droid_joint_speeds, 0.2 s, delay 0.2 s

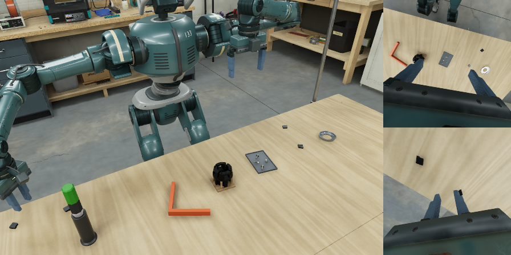R joints 55 88 -68 71 93 -77 -66, 353 -642 82, 0 1 -100, 75 -66 -1, 32. L joints 111 39 -82 107 -67 105 -108, 391 144 341, 0 0 -100, 0 100 0, 110. Torso joints 353. Base. Camera 1119 -418 721, -75 35 -56, 46 89 -5

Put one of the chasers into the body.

[-0.09, -0.18, -0.11, -0.36, 0.12, 0.18, -0.26, 0.70, 0.00, -0.01, 0.00, -0.01, 0.00, 0.01, 0.00, 0.00, -0.003, 0.000, 0.000, 0.00]
